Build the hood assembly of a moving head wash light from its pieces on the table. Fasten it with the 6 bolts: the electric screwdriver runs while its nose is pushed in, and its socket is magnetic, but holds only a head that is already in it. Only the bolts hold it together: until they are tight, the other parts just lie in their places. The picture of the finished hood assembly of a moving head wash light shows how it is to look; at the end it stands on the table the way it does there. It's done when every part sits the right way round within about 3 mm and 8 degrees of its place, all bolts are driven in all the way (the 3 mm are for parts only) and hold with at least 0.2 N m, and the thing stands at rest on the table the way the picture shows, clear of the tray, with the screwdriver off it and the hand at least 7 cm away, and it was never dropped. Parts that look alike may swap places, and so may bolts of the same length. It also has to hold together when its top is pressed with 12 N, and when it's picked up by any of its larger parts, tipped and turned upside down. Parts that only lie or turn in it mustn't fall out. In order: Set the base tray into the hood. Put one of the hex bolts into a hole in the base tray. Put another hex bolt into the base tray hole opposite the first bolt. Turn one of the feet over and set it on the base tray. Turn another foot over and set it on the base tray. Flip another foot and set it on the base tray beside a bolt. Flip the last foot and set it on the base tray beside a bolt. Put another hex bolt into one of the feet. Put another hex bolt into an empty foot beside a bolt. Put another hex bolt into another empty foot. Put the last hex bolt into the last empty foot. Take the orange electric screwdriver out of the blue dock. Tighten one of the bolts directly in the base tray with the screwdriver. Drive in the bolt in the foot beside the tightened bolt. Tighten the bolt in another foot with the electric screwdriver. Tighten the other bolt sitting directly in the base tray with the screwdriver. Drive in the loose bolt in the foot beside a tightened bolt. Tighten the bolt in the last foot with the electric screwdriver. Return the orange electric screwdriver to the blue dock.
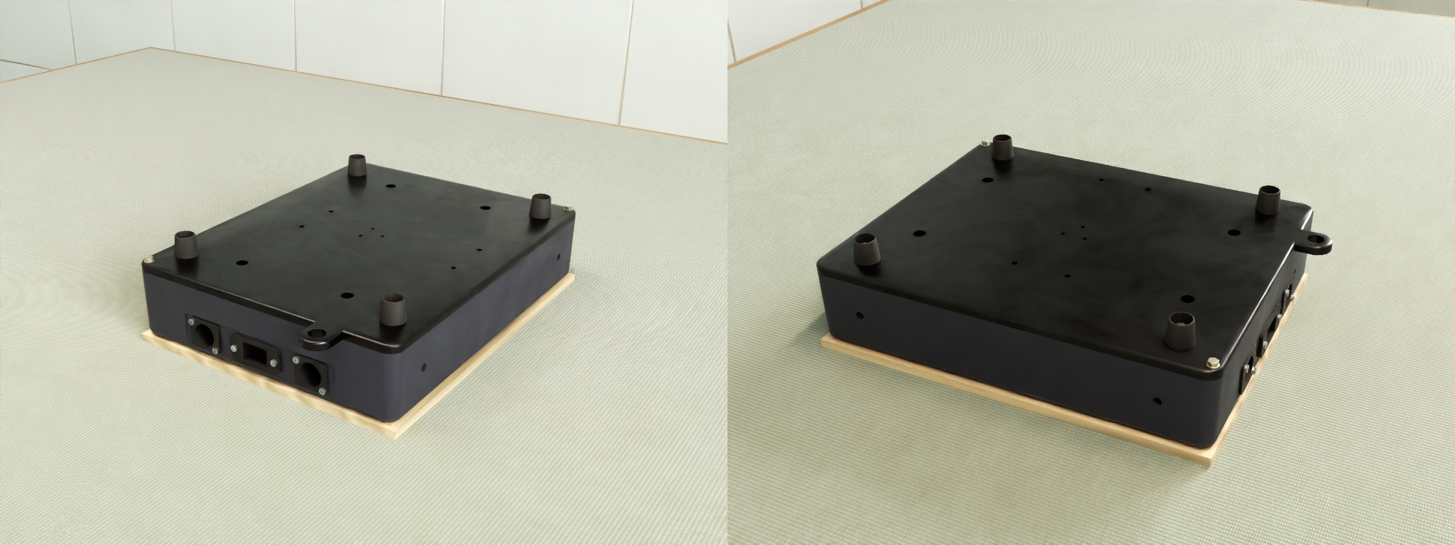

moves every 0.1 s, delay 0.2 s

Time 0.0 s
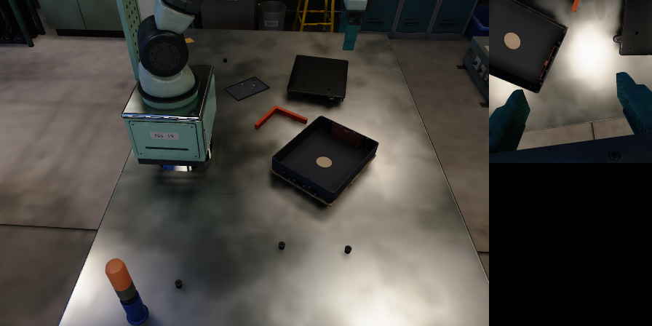C545 R569629498500600500507500600094e497538477

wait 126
R500502501
R501509503
R501516506500502500500
R502521509501507501500
R502524510502512502494
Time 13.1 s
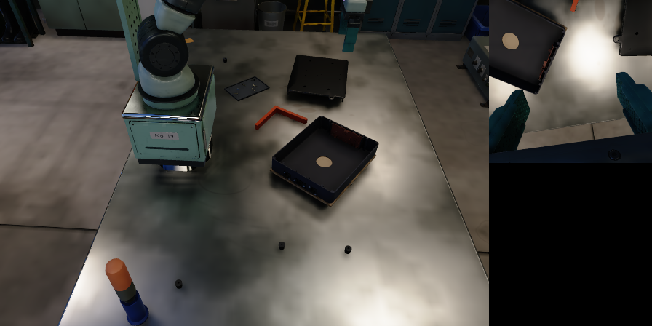C545 R569633499500600500508500600094e499539478

R501523511503516502500
R500522511503518502487
R501520510503518502500
R501521509503518502493
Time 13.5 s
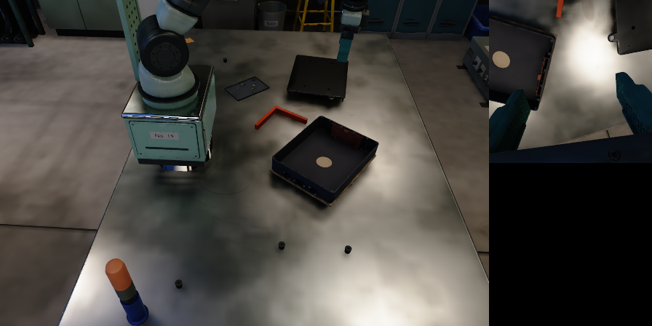C545 R570643504497600504531497595081e504544481

R501522509503518502500
R501522509503518502493
R502522509503518502500
R502522509503518502493
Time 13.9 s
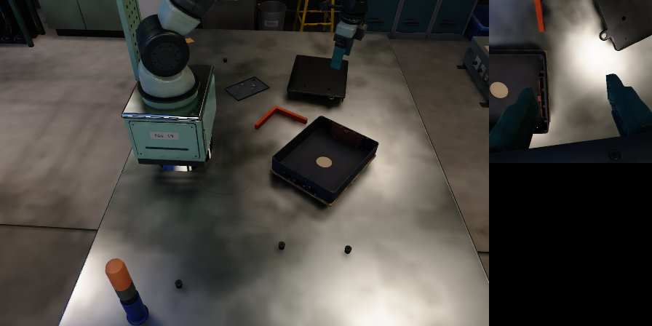C545 R570651508496600509553495585068e507547483

R502521509503518502500
R502521510503518502493
R502521510504517501500
R502522510504518502493
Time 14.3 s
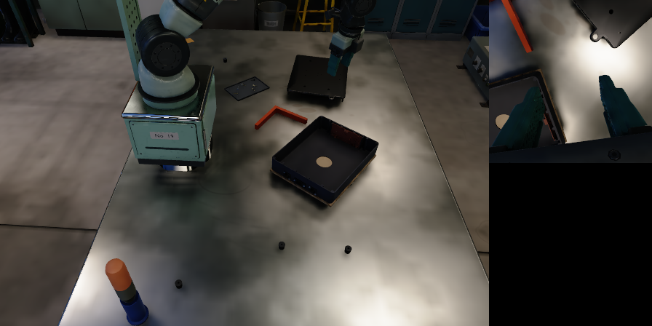C545 R571661512495599514574494567054e511552486

R502520509503518502500
R502521509503518502494
R502521509503518502500
R502521509503518502500
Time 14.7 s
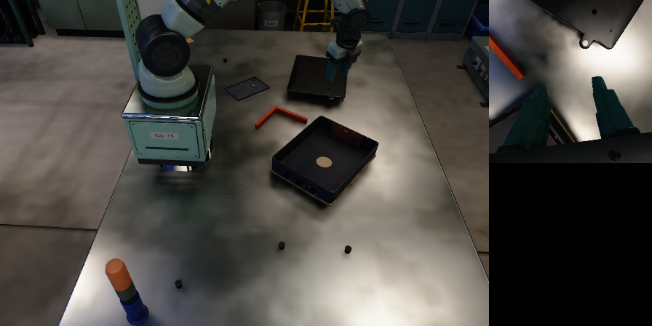C545 R572671517497598521591494540040e516558489

R502521509503518502500
R502520509503518502500
R502521509503518502500
R502521508503517501500
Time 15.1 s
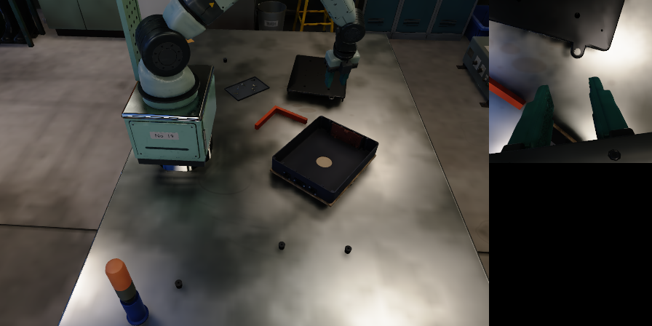C545 R573681521501597525599496513040e519564491

R502521508503518502500
R502521507503517502500
R502523507502514501500
R502523507502510501500
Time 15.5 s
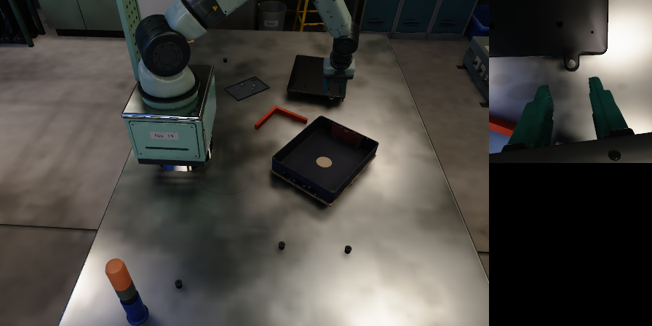C545 R574689524504596528599499489040e522568493

R501518506
R500512502
R500505501
hold
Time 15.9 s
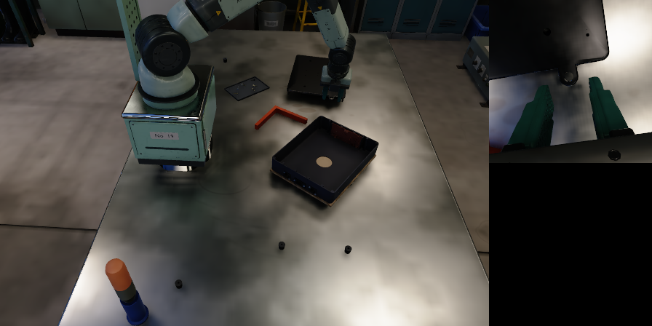C545 R574698526507595530597501477040e525575494

hold
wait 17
R500502501
R501506502500501500500
R501509503
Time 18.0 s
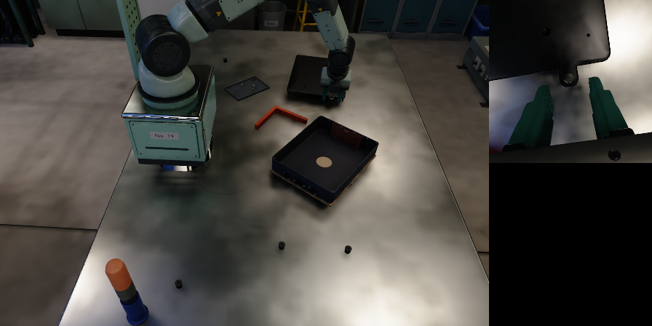C545 R574698526507595530597500477040e525576494

R501509503
R501507504500500499496
R501505503
R500503502500500500500
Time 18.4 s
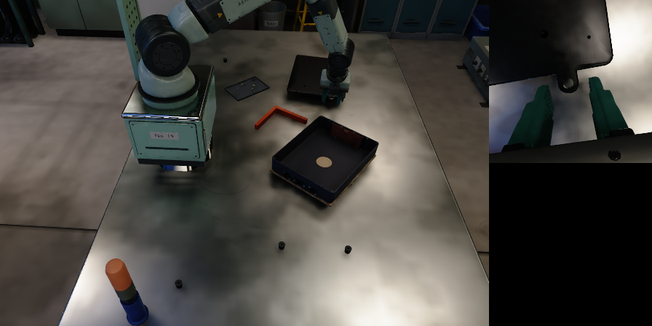C545 R575702528507595530597500476040e526580495

hold
R500500500500500500464
hold
hold
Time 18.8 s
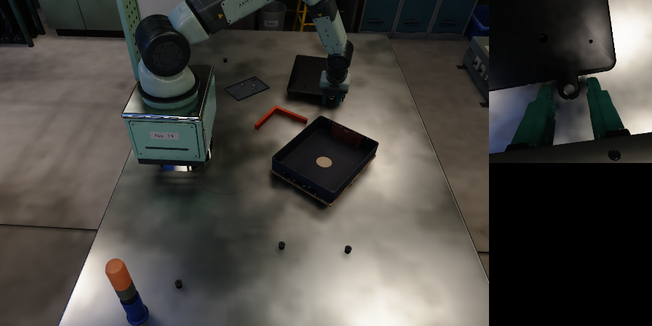C545 R575703529507595530597500476036e527580495

hold
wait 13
R501499497
R501499494
R501498489
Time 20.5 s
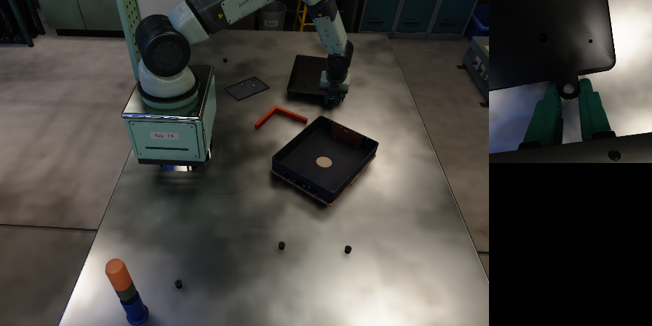C545 R575703528507595530597500476021e527580495

R502498484
R503498479
R503499476
R502499478
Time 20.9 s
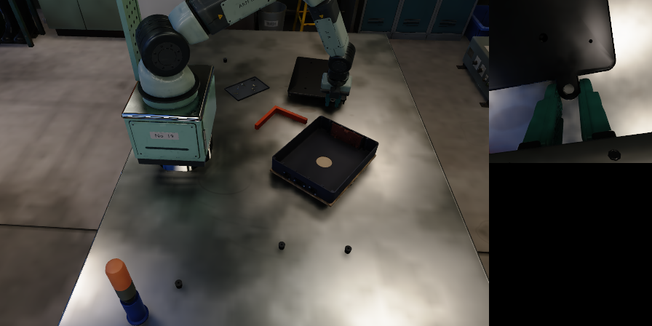C545 R576703523507595530597500477022e528580491

R502499483
R502499486
R501499490
hold
